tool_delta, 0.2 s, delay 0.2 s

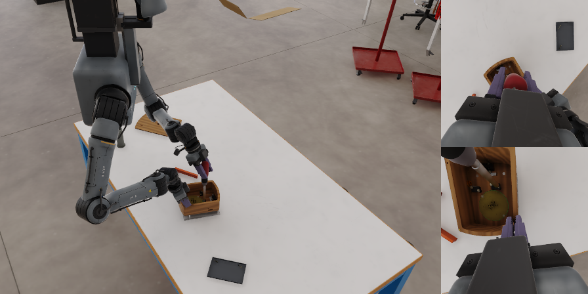R -114 1409 1289, 35 93 14, 35 0 -93, 8. L -28 1273 1346, 43 88 -21, -45 1 -89, 39. Base. Camera 2277, 2 64 77, 100 -3 0

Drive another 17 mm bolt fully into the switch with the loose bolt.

R499499505500500500501 L498500504500500500461
